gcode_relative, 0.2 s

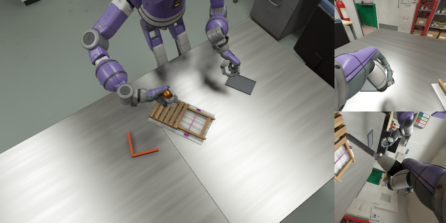R 518 -321 228, 91 32 -25, -30 95 12, 0, tips 36 65 102, 20 37 70, 5 35 70, -9 32 63. L 474 28 107, 39 -39 -83, -72 -69 -1, 0, tips 18 -41 106, 19 -53 107, 7 -45 62, -11 -44 55. Base. Camera 899 -590 1100, -39 22 -89, 55 84 -3

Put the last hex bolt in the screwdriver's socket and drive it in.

T1 G91 G1 X3.0 Y17.3 Z16.4 A4.0 B-2.3 C0.3 S0.0
T2 G91 G1 X3.4 Y-15.1 Z12.8 A-1.9 B-3.9 C-8.7 S0.4
